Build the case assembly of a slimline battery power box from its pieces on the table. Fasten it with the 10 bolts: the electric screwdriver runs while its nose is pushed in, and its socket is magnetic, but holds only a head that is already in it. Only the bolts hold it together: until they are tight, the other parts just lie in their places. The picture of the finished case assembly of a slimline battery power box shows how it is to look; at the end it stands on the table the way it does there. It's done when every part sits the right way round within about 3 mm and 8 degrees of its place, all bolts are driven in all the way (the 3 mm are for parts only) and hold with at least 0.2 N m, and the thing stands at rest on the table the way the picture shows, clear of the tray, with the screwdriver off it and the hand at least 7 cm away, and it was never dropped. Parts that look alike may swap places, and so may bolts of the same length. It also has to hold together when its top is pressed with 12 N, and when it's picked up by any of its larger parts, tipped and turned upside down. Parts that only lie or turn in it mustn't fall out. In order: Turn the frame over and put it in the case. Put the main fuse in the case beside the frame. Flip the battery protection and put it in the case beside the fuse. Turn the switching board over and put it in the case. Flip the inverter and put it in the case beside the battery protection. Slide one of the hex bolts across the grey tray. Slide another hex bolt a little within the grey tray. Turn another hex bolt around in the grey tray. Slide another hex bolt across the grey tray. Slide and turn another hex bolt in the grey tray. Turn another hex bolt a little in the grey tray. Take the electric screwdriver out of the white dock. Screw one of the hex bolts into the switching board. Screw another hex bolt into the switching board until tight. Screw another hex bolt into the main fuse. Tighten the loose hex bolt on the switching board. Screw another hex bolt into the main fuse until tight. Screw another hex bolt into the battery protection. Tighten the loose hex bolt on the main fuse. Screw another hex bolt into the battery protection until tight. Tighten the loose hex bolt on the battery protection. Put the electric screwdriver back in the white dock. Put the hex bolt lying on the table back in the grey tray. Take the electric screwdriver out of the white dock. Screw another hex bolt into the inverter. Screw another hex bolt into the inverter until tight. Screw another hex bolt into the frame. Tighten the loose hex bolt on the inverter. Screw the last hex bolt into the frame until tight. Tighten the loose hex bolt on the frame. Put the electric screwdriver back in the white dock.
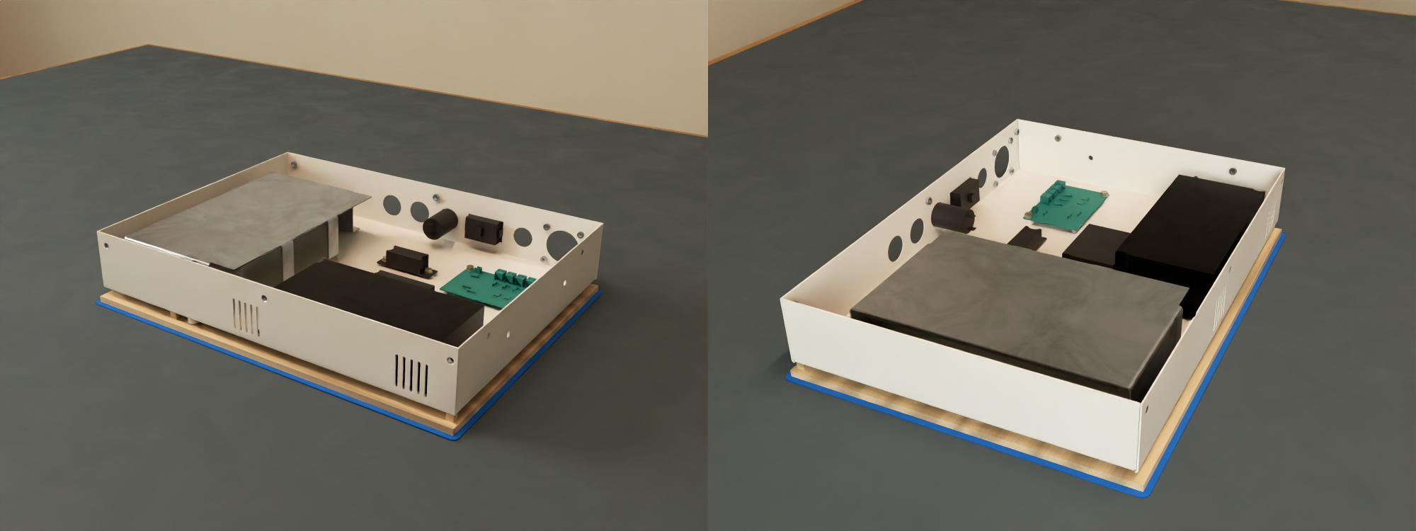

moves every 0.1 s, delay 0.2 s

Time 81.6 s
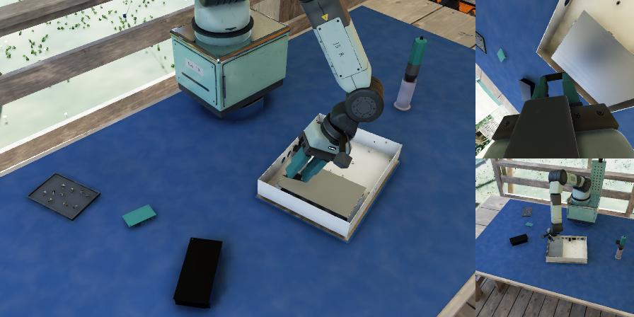C543 R539685437452588503585546524031e524569462

R523501530517490496500
R521501532516489496500
R520502534515488496500
R518504533514487496500
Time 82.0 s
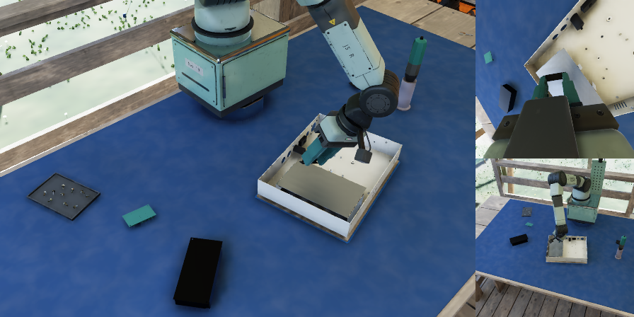C543 R549685450456588517582533547031e525572461

R516508530514487495500
R513513525513487495500
R509521519512487495500
R506526513510486494500
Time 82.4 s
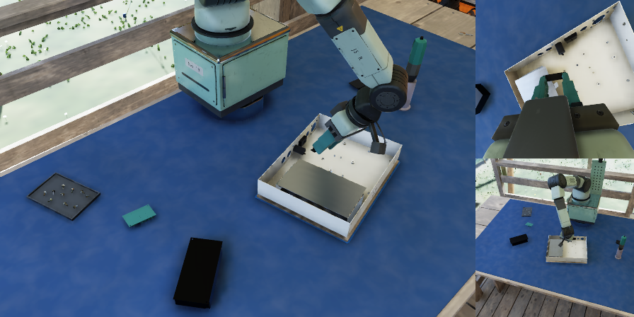C543 R556688463457587526572516567031e527577459

R504528509508487494500
R503526505506490496500
R501523503503494497500
R500518501
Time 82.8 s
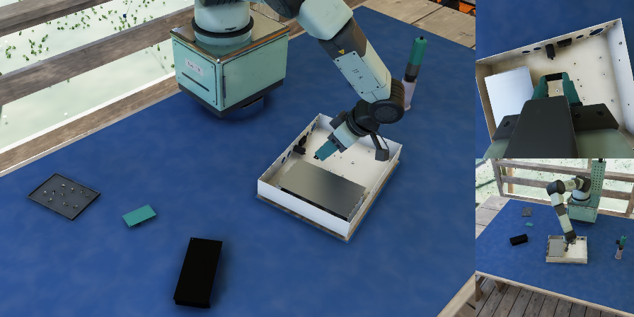C543 R558699467458586529559502580031e529588455

hold
R501502500500500500500
hold
hold
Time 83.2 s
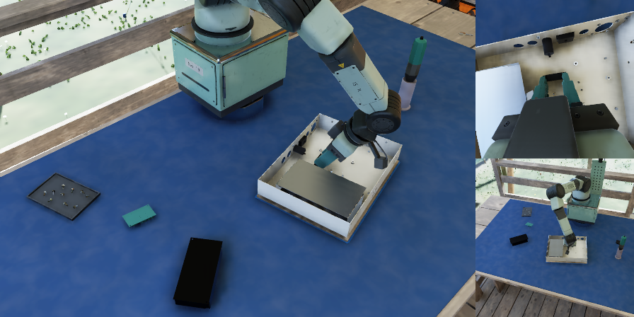C543 R558704467459587529558500582031e529591455

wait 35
R500501500
R500502501501500500500
R500503501
R500503500
hold
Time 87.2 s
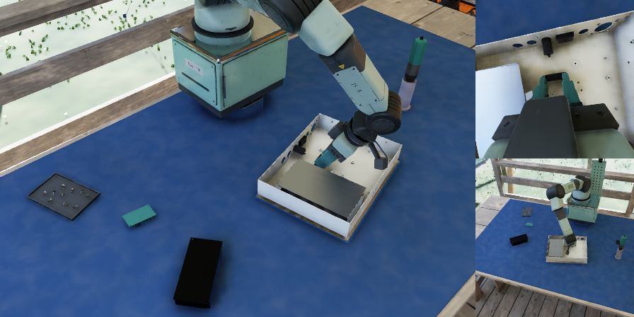C543 R558705468459586530558499582031e529592454

R500501500
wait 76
R500500500500500500515
R500500500500500500510
hold
